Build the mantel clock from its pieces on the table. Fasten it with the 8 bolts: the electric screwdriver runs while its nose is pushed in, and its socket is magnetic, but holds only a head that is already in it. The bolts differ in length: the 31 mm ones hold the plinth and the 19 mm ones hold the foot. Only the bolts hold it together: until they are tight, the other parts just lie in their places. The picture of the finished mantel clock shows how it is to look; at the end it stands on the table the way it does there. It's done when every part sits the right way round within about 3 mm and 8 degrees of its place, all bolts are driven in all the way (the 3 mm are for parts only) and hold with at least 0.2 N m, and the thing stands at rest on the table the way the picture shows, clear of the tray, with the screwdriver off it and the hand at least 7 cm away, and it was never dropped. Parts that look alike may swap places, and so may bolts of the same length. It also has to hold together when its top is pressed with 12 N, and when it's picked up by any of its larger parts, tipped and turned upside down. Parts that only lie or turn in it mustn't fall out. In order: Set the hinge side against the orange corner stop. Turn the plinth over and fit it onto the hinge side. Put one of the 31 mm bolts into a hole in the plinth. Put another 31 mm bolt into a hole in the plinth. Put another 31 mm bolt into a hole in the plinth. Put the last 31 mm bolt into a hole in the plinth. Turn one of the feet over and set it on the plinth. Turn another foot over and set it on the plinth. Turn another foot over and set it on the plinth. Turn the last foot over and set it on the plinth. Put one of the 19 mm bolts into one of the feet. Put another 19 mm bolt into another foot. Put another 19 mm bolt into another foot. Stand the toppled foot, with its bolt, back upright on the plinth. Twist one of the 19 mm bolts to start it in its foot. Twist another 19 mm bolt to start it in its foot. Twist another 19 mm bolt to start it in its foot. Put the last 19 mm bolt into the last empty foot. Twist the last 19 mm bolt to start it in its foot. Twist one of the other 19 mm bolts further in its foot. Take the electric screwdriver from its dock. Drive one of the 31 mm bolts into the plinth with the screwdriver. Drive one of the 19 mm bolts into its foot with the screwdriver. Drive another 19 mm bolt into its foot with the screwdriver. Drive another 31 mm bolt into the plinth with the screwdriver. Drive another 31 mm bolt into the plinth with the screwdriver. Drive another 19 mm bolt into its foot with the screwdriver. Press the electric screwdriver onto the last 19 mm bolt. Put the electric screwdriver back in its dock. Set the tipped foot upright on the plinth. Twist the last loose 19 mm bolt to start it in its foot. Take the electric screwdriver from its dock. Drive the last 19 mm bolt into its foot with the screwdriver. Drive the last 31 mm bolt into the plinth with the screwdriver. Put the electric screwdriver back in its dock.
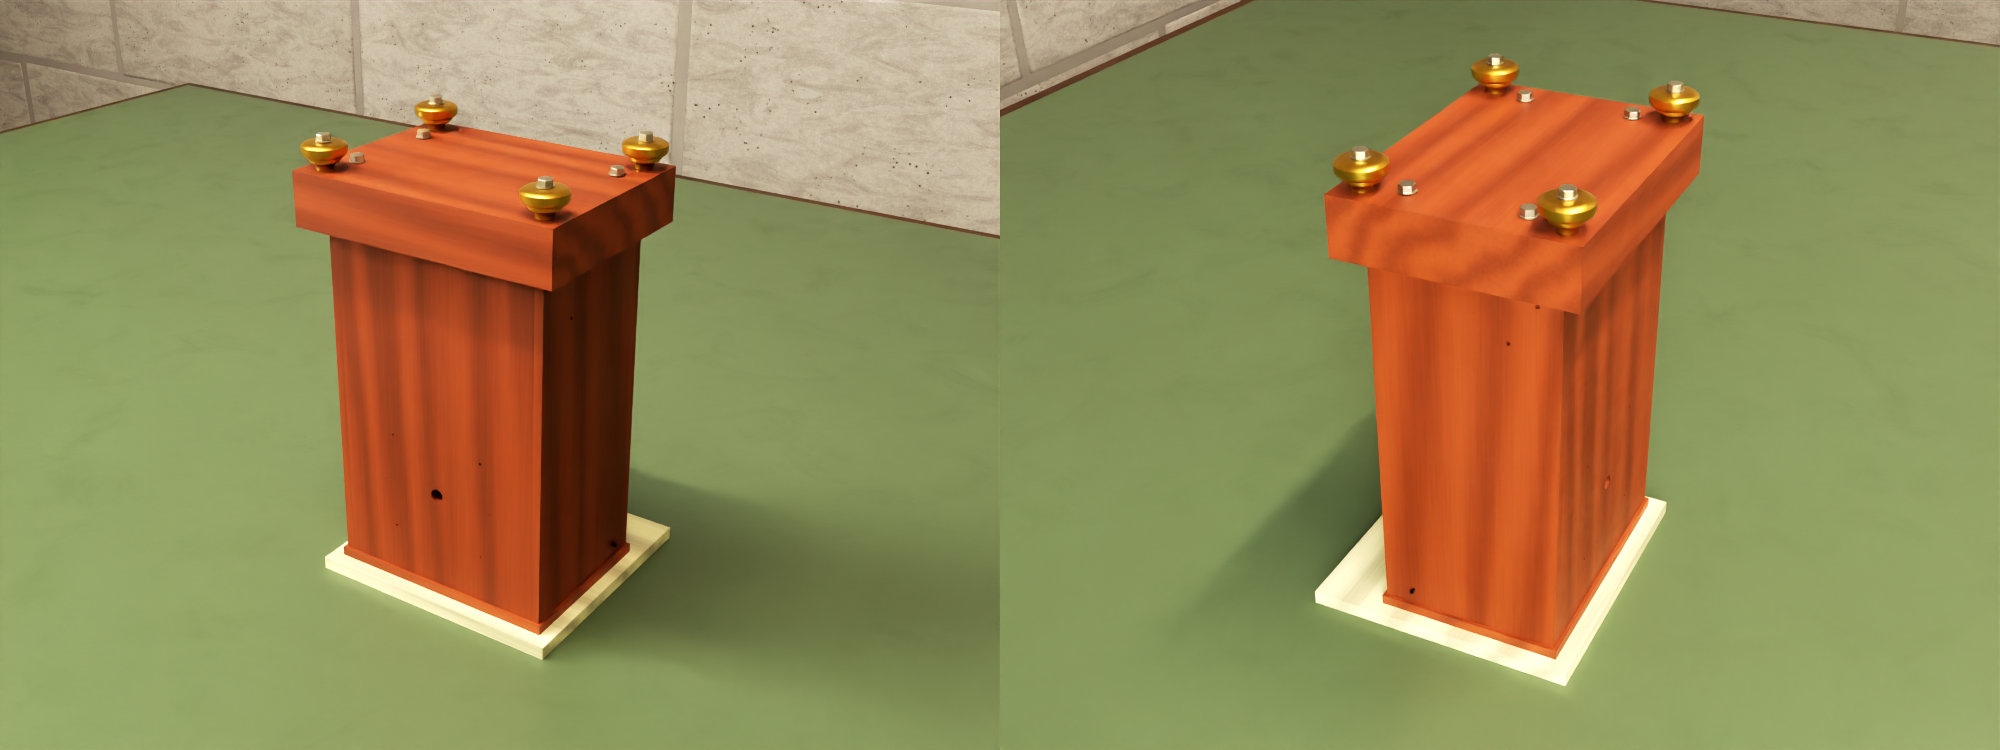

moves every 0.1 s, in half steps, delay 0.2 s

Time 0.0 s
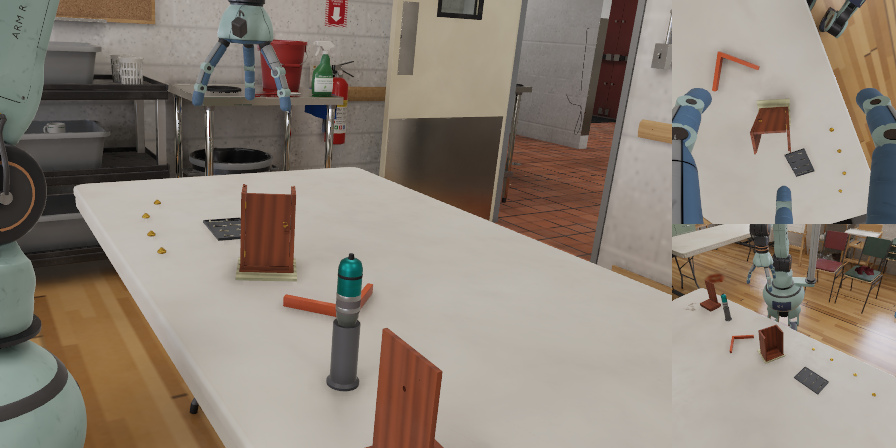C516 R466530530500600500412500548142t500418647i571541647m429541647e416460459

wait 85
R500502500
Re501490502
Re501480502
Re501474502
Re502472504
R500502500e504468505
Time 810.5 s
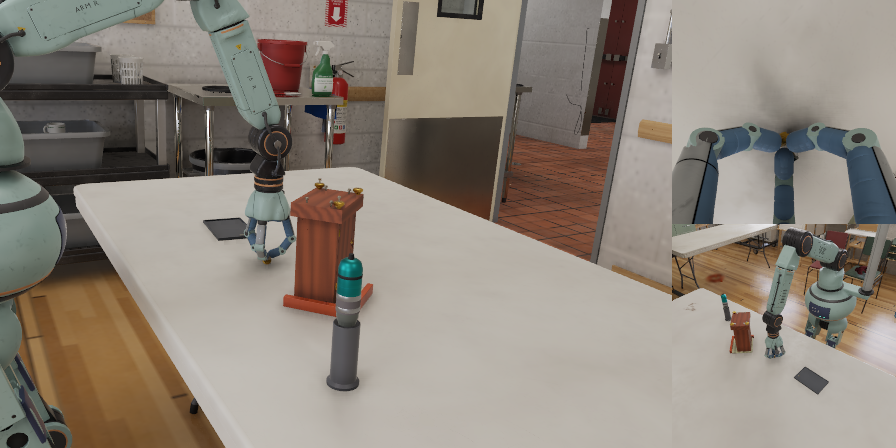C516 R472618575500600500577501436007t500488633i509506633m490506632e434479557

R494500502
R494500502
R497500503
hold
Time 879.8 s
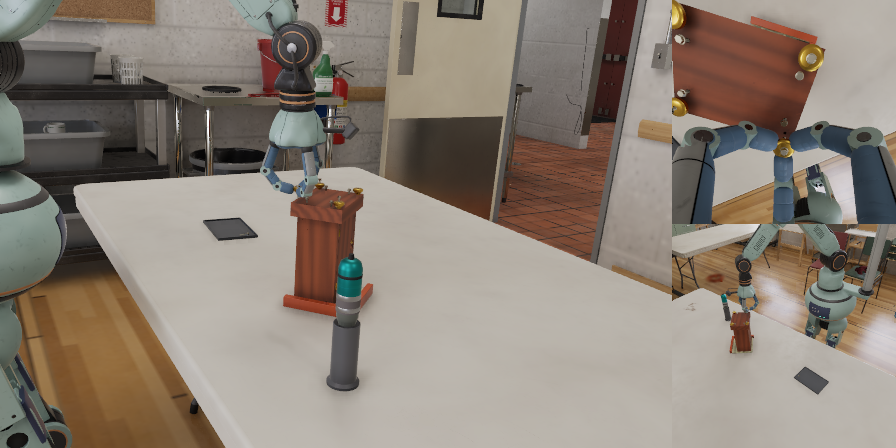C516 R490569525504600507445508417012t500485632i512507632m488506632e421450522

hold
hold
hold
hold
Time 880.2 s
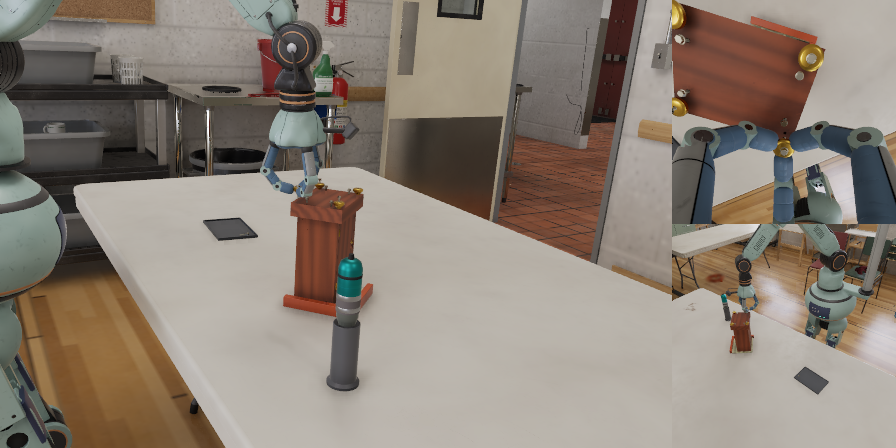C516 R490569525504600507445508417012t500485632i512507632m488506632e421450522

hold
hold
hold
hold
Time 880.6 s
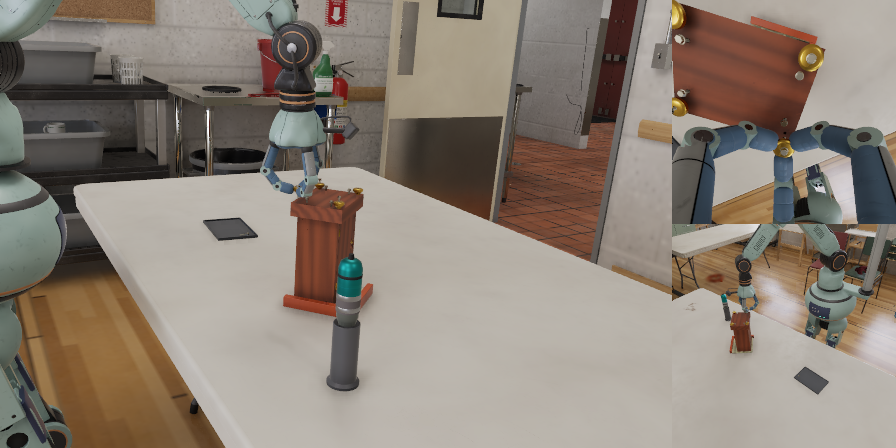C516 R490569525504600507445508417012t500485632i512507632m488506632e421450522

hold
hold
hold
hold
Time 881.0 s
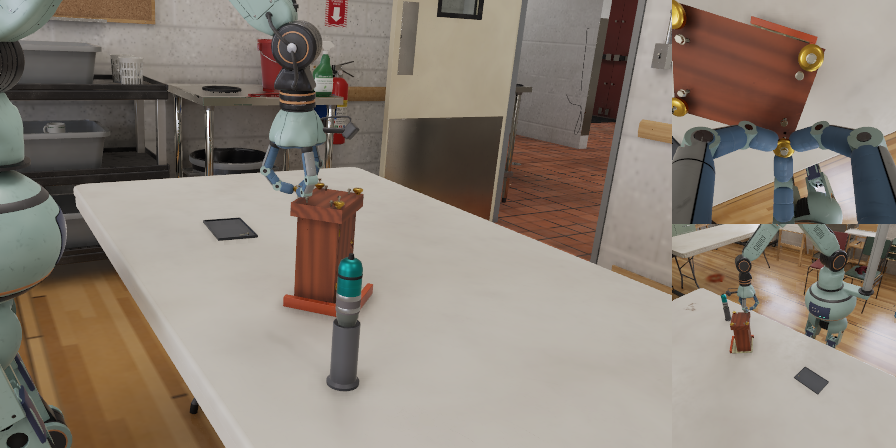C516 R490569525504600507445508417012t500485632i512507632m488506632e421450522

hold
hold
R500502500
R501506502
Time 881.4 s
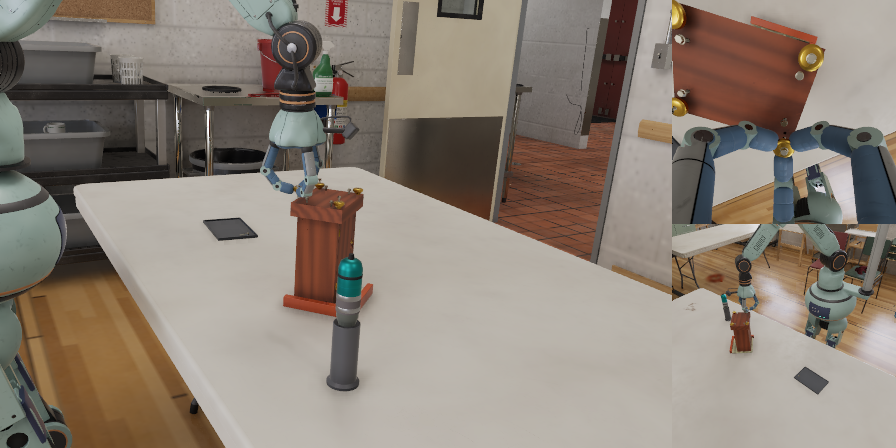C516 R490569525504600507445508417012t500485632i512507632m488506632e421450522

R501508502
R501508502
R500506500
R500504500
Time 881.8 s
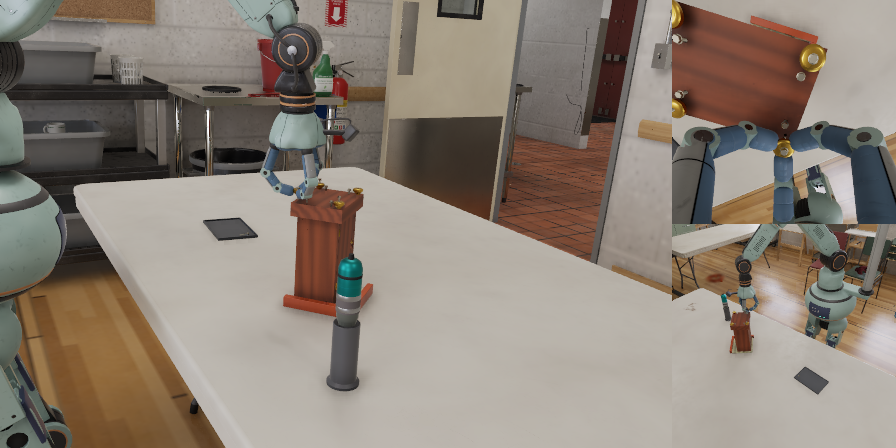C516 R490570526504600507445508417012t500485632i512507632m488506632e422451523

R502504499
R502504499
R501504502
hold
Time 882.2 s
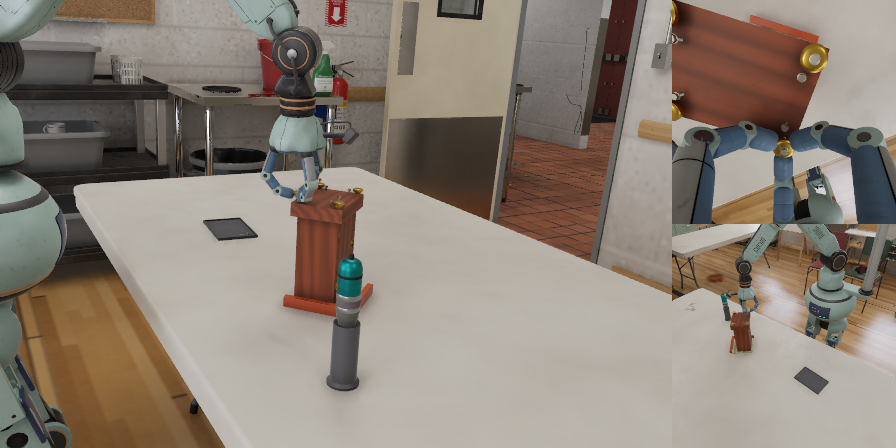C516 R490572526504600507445508417012t500485632i512507632m488506632e423451523

hold
R497500499
hold
R499500498
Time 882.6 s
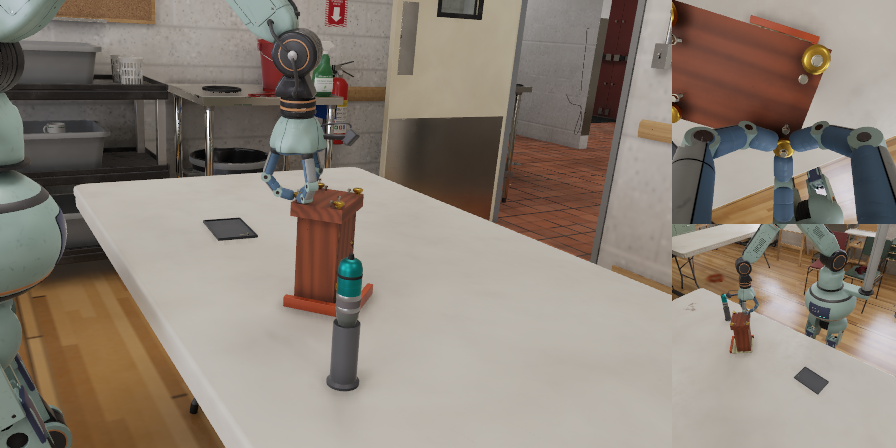C516 R490572526504600507445508417012t500485632i512507632m488506632e423451523

hold
R501500497
hold
R502500499
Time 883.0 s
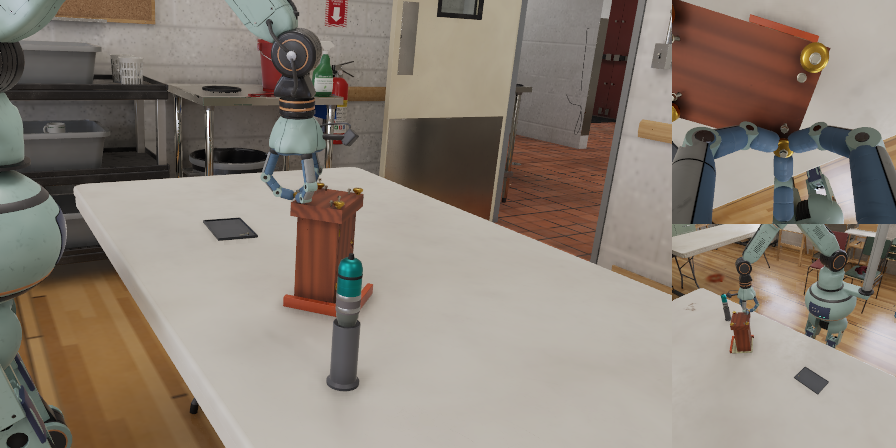C516 R490572526504600507445508417010t500486631i511506631m489506631e423451523

R503500501
R501500502
hold
R498502501
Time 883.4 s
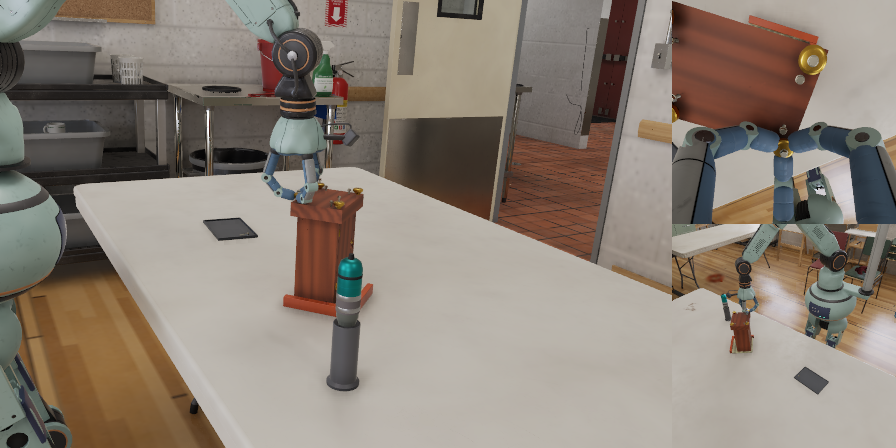C516 R490572526504600507445508417010t500486631i511506631m489506631e423452523

R498504501
Rt500503499
R500502500
R500502500
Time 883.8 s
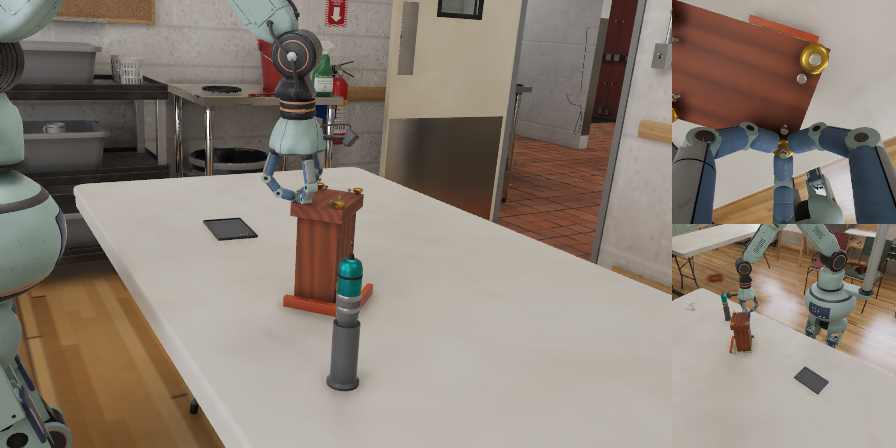C516 R490572526504600507445508417009t500487631i511506631m489505631e423452523

R500502500
hold
hold
hold
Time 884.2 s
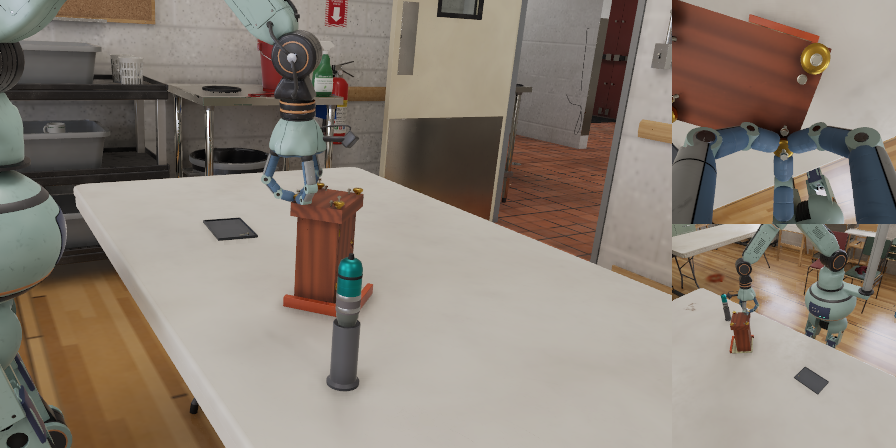C516 R490573526504600507445508417009t500487632i511506631m489505631e423452523

hold
hold
hold
hold
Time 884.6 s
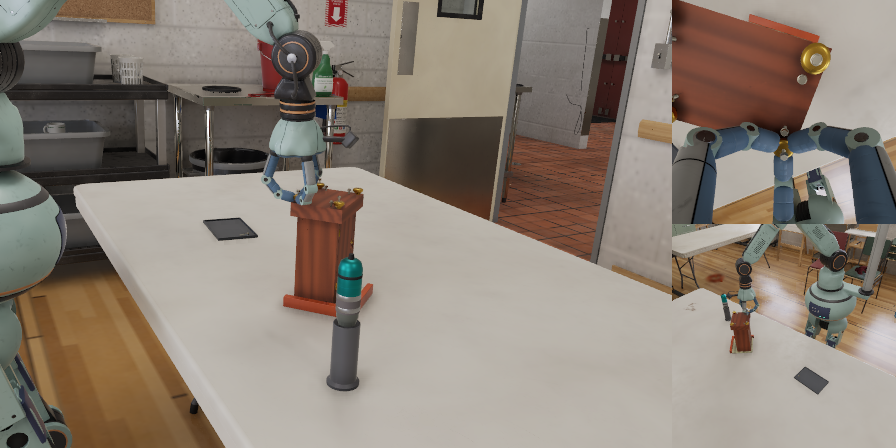C516 R490573526504600507445508417009t500487632i511506631m489505631e423452523

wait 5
R500502500
hold
hold
hold
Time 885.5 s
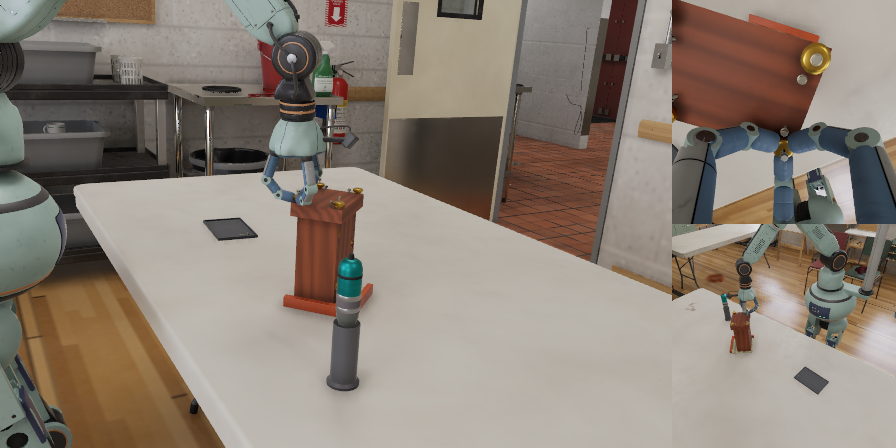C516 R490573526504600507445508417009t500487632i511506631m489505631e423452523

hold
hold
hold
hold
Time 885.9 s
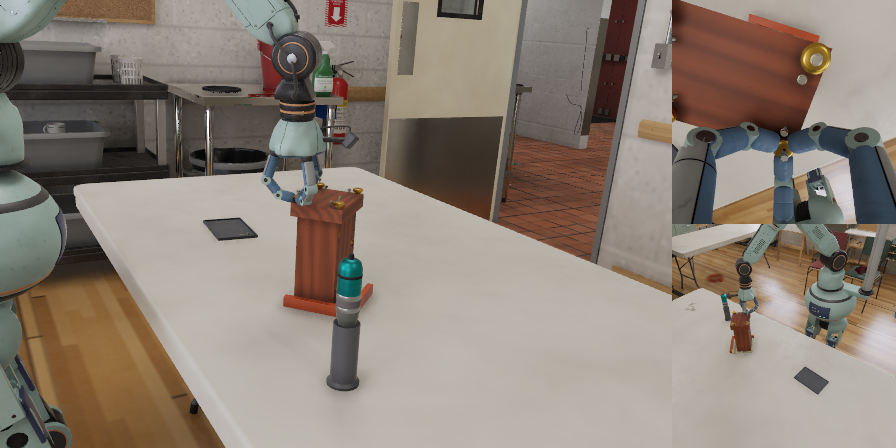C516 R490573526504600507445508417009t500487632i511506631m489505631e423452523

hold
hold
hold
hold
hold
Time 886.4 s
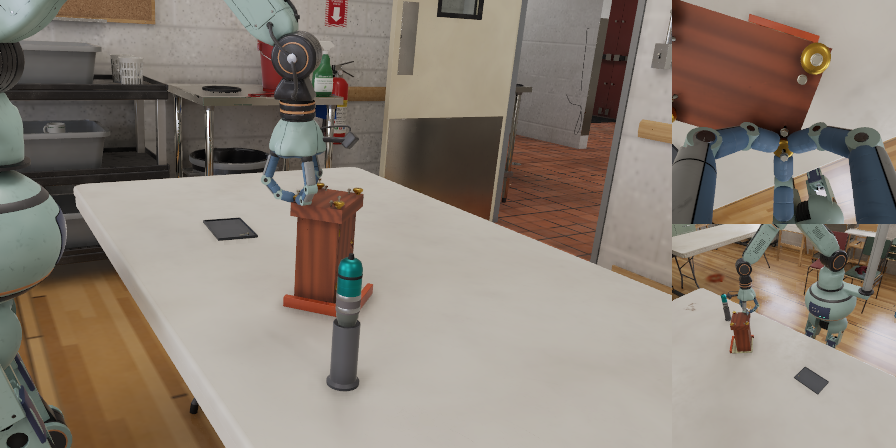C516 R490573526504600507445508417009t500487632i511506631m489505631e423452523

Rt500502499i497499499
Rt500501499i499499499m501499499
Rt500499500i501500500m499500500
Rt500497500i503501500m497501500
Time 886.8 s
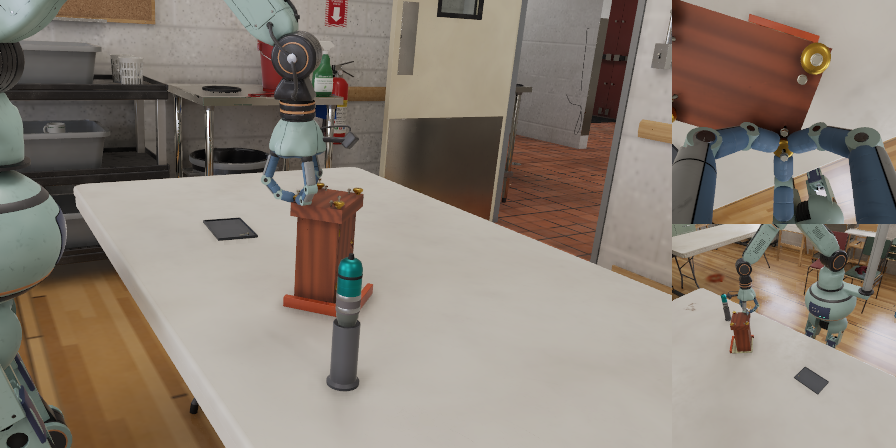C516 R490573526504600507445508417009t500487632i511506631m489505631e423452523

Rt500496500i503502500m497502500
hold
Rm498502500
Ri502501501m498502501
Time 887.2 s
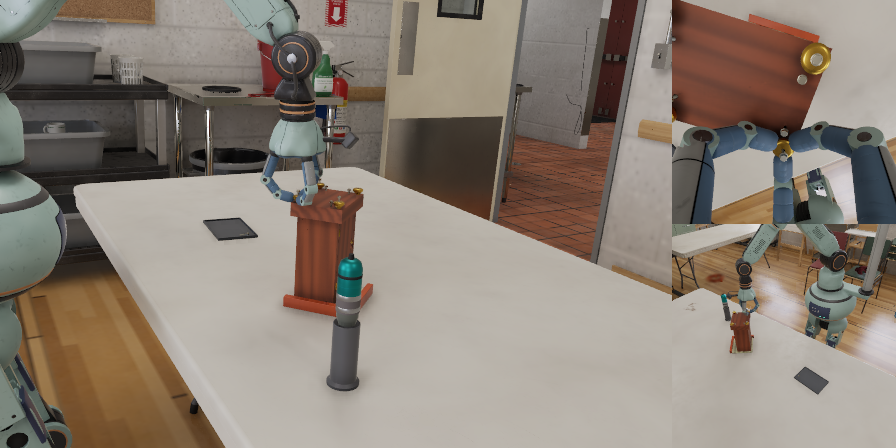C516 R490573526504600507445508417015t500484632i513507631m487507631e423452523

Rt500496500i504502501m496503501
Rt500496501
Ri504502501m497502501
hold
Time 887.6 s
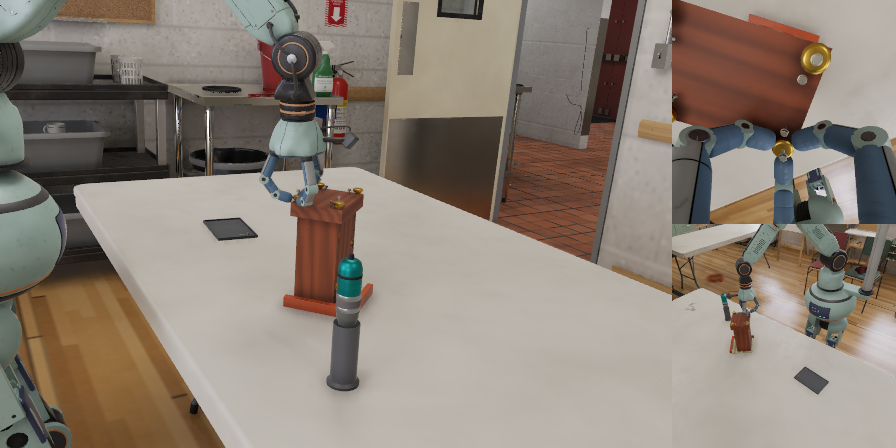C516 R490573526504600507445508417021t500481632i515509631m484509632e423452523

Ri503502502
hold
R500500500
R500496500
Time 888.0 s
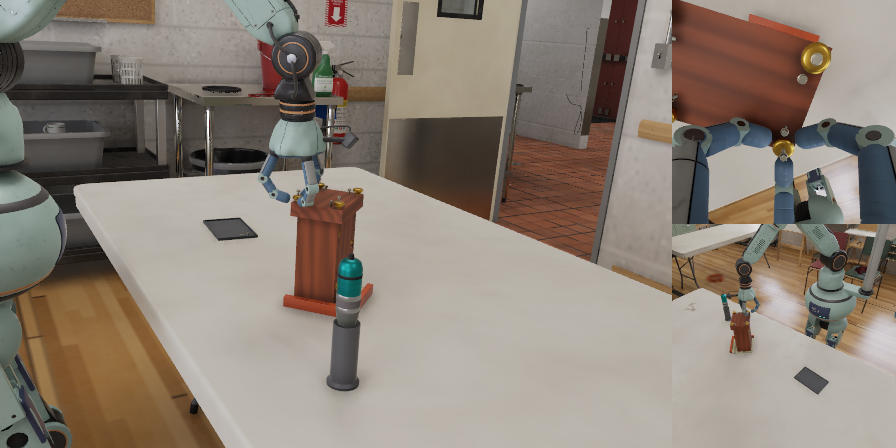C516 R490573526504600507445508417026t500479633i518510632m482510632e423452523

R500492500
R500484500
R502480499i499500499
R502476499i499499499
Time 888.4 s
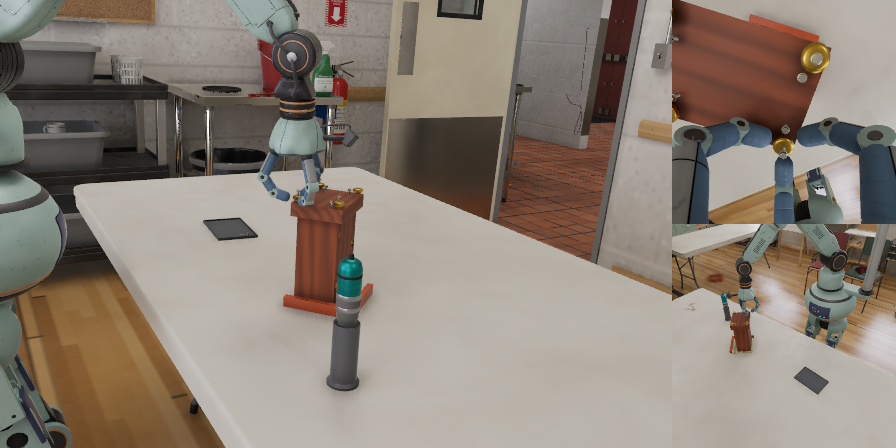C516 R490572526504600507445508417027t500479633i519511633m482510632e422451523

R500476500
R498484501
R500494500
hold
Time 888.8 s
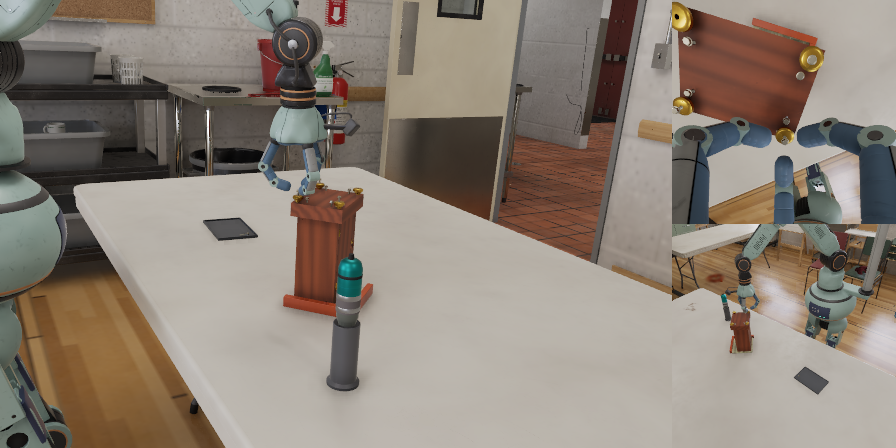C516 R490567526504600507445508417027t500479633i519511633m482510632e420449523

hold
hold
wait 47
R500492500500494500500
R500482500499488498500
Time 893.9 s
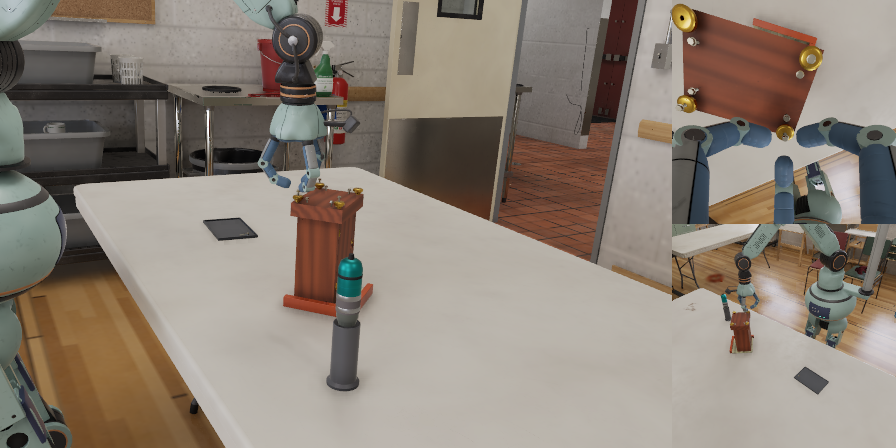C516 R490566526504600507445508417026t500479633i519510632m482510632e420449523

R500482500499480498500
R498492501497470499500
R500498500497464499500
R503500501499464498500
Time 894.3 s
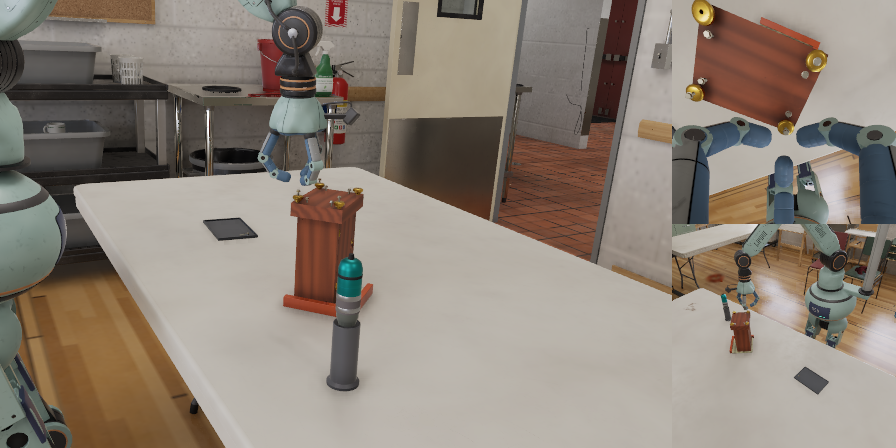C516 R490563526504600507459508409026t500479633i519510632m482510632e419448523

R500500500499464498500
R500498500497464499500
R500498500497464497500
R500500500498464496500
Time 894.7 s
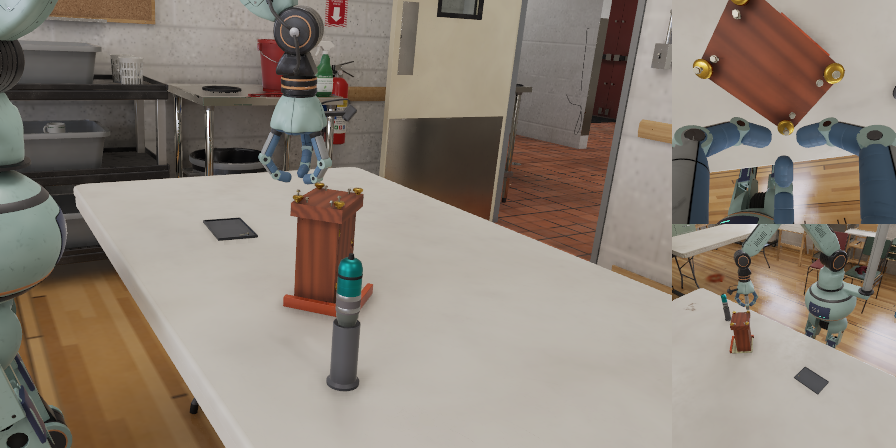C516 R490563526503600507486507401026t500479633i519510632m482510632e419448523

R500498500499464498500
R500498500497464499500
R500500500497464499500
R500500500499464498500
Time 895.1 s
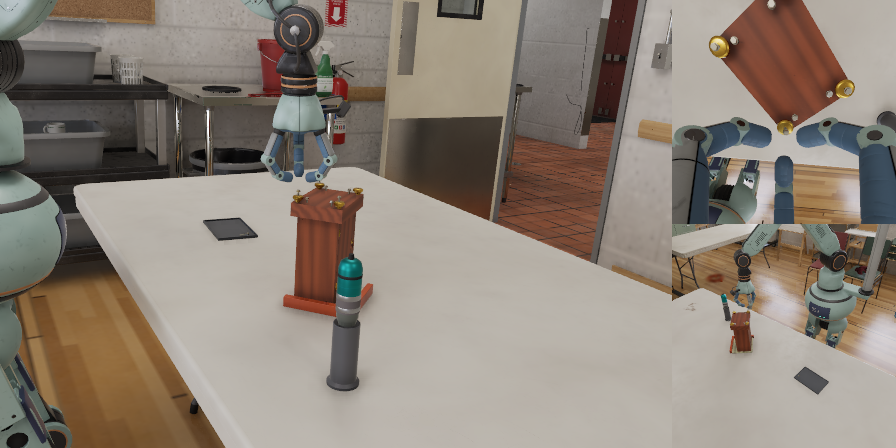C516 R490563526503600506514506401026t500479633i519510632m482510632e419448523

R500500500499464498500
R500500500499464498500
R498500501497464499500
R499498503497464499500
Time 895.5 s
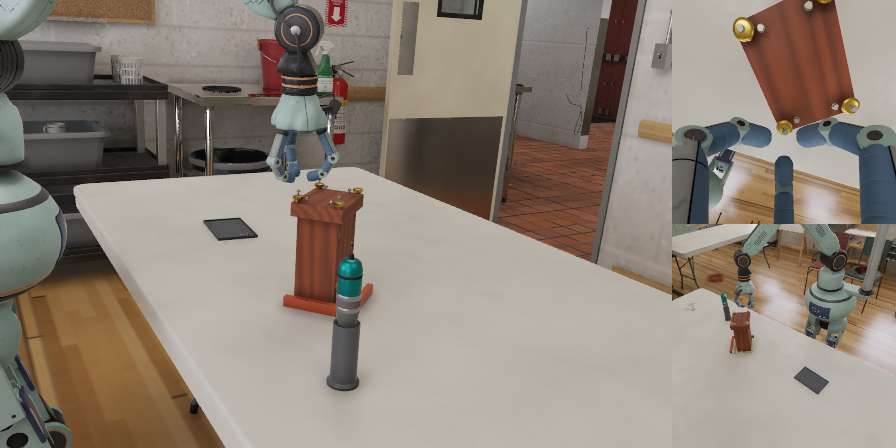C516 R490563526503600506541504409026t500479633i519510632m482510632e419448523

R501498502499464498500
R500498500499464498500
R500498500499464498500
R500498500499464498500
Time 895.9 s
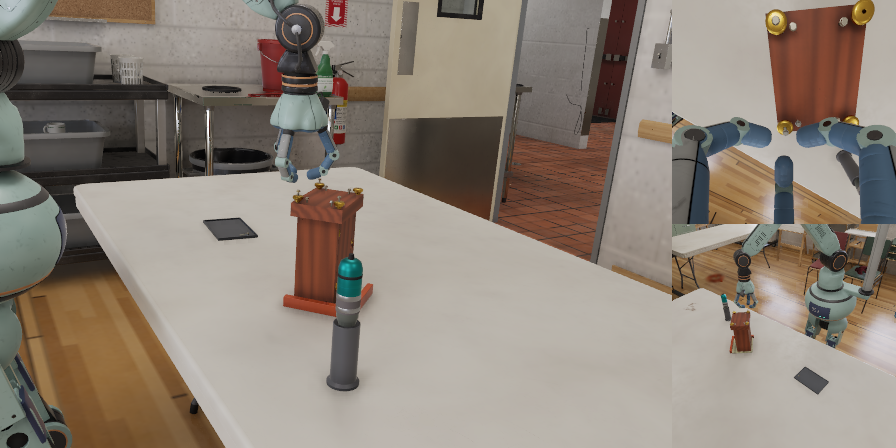C516 R490562526503600506564503424026t500479633i519510632m482510632e419448523

R502500499497466499500
R502500499497464499500
R500500500499464498500
R500498500499464498500
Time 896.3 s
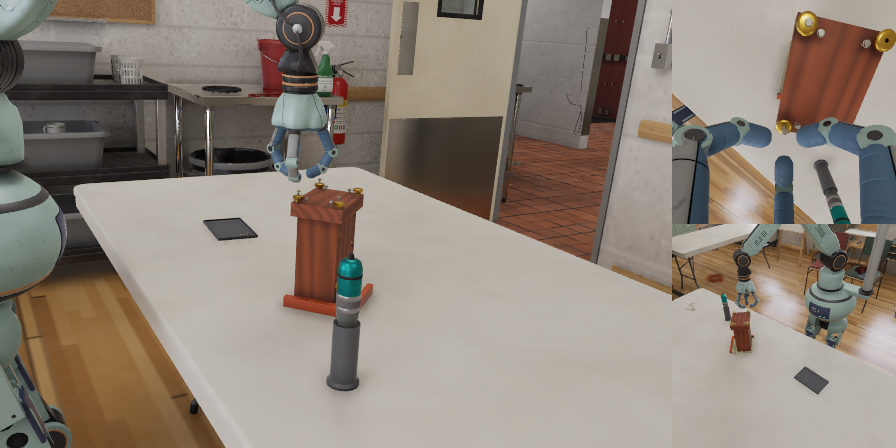C516 R490562526502600505583501444026t500479633i519510632m482510632e419448523

R498498501499464498500
R498498501497464499500
R500498500497464499500
R501498502499464498500t500502500i498499500m501499500
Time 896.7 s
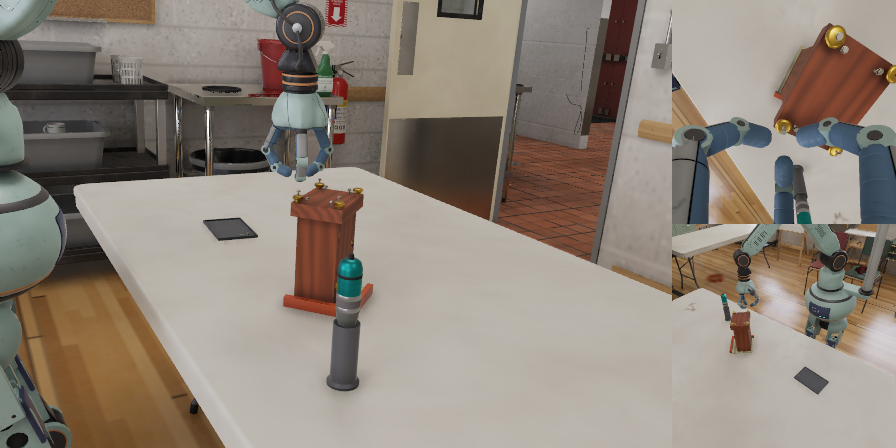C516 R490562526502600505595499469026t500479633i519510632m482510632e419448523

R501500502499464498500t500502499i497499499m503499499
R500500500499464498500t500505497i493497496m506496496
R500500500497464499500t500507496i491495494m509495494
R500500500497464499500i492495495m508495495
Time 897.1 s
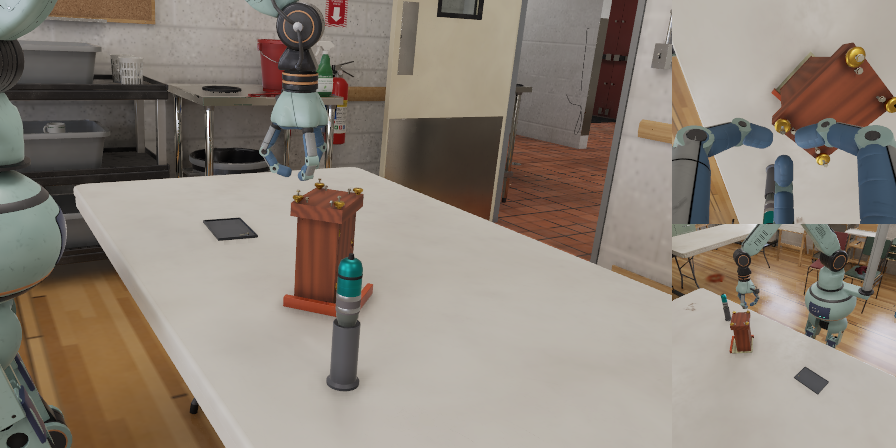C516 R490562526502600505600498497021t500481632i516509631m484509631e418448524

R500500500499464498500t500507497i492495495m509495495
R500498500499464498500i494497498m506497498
R500498500500464500500t500502500i498499500m502499500
R500498500498464501500t500497503i503502503m496503504
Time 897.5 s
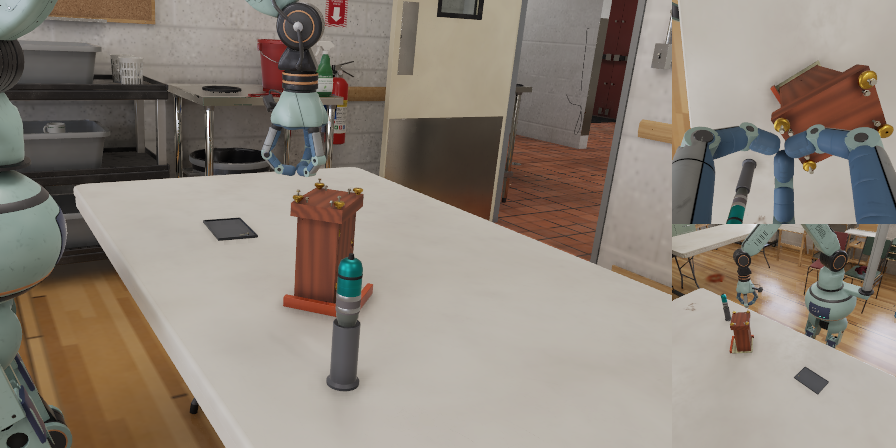C516 R490562526502600504597497525002t500489628i507504626m493503626e418447524

R500500500497464499500t500494505i507504506m493505506
R501500502499464498500t500494504i507504505m492505506
R500498500499464498500
R500498500497464499500
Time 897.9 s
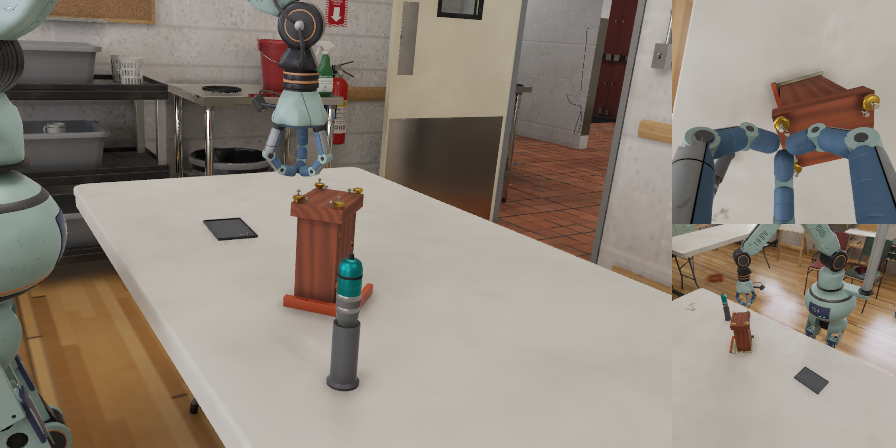C516 R490561526502600504586497551013t500485632i512507631m488507631e419448524

R500498500498464501500
R500500500500464500500
R500500500499464498500
R498500501499464498500
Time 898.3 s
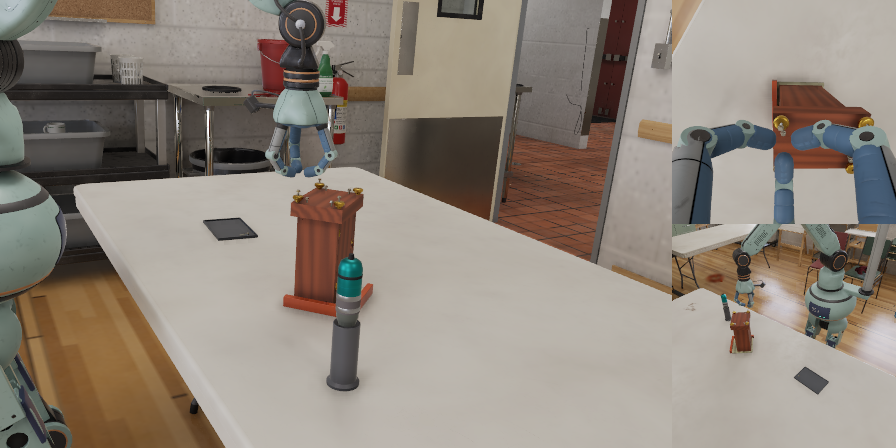C516 R490561526501600503569497572018t500483632i514508632m485509633e419448524

R499498503498464501500
R501498502498464501500
R500500500499464498500
R499500498499464498500
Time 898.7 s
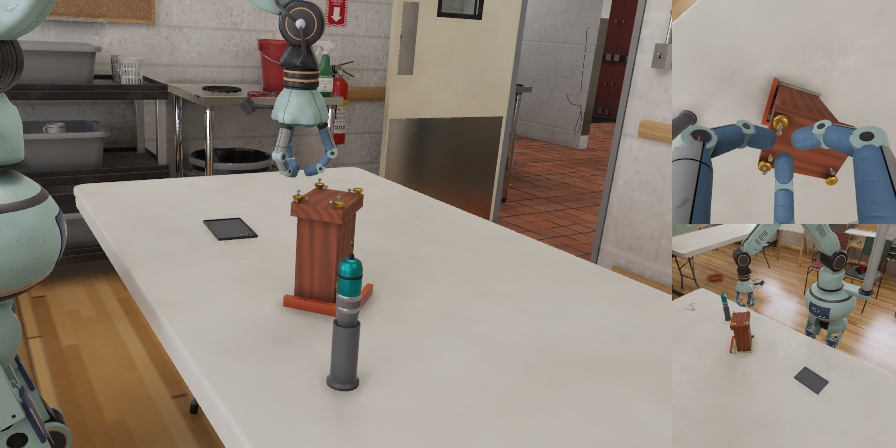C516 R490561527501600503546497589018t500483632i514508632m485509633e419448524

R500498500500464500500
R500498500498464501500
R500500500497464499500
R500500500499464498500
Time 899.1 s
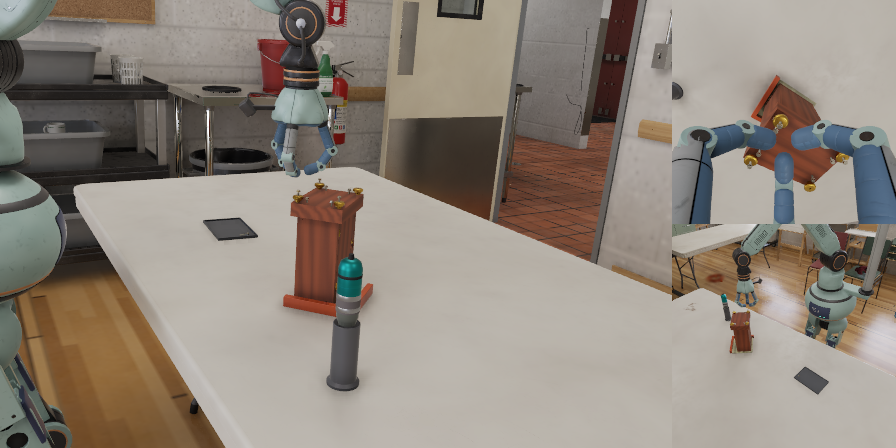C516 R490561526501600502519497598018t500483632i514508632m485509633e418448524

R500500500500464500500
R502500499500464500500
R501500502500464500500
R501498502498464501500
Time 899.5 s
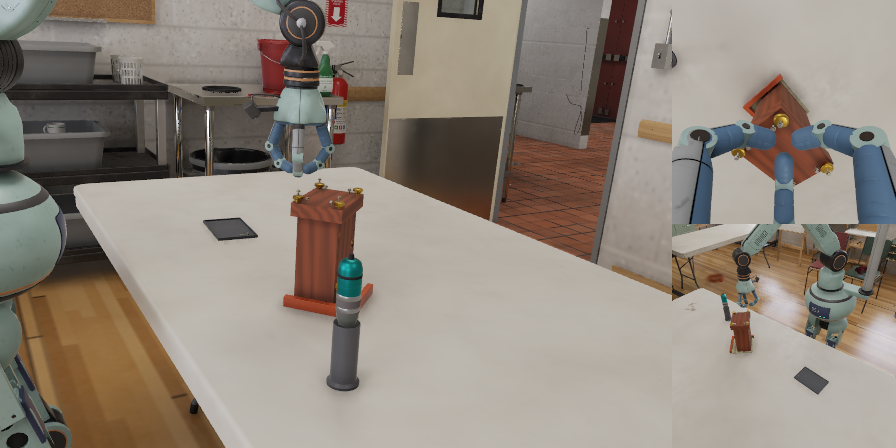C516 R490561526501600502491498600018t500483632i514508632m485509633e419448524

R500498500497464499500
R500500500499464498500
R498498501500464500500
R501498502500464500500
